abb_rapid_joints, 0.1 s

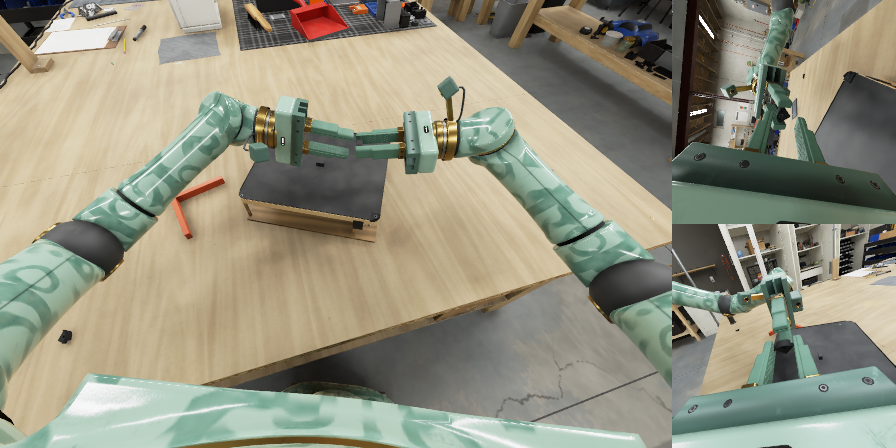R joints 57 28 -46 85 -77 66 -87, 549 -7 963, -1 99 -15, 100 1 0, 26. L joints 56 29 -43 87 137 -69 -138, 549 26 963, 1 -98 -17, 0 17 -98, 32. Torso joints 257. Base. Camera 171 6 1278, 54 5 -84, 9 -100 0
T_ROB_R: MoveAbsJ [57.4,27.8,-46.1,84.9,-77.1,66.4,-87.4], vmax, fine, tool0;
T_ROB_R: g_MoveTo 26.5;
T_ROB_L: MoveAbsJ [55.9,29.5,-43.1,86.6,137.3,-68.8,-138.0], vmax, fine, tool0;
T_ROB_L: g_MoveTo 31.6;
Set_torso [256.6];
Set_base [0.0,0.0,0.0];

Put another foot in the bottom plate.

T_ROB_R: g_MoveTo 23.7;
T_ROB_L: MoveAbsJ [56.0,27.8,-43.7,86.2,135.4,-67.5,-137.9], vmax, fine, tool0;
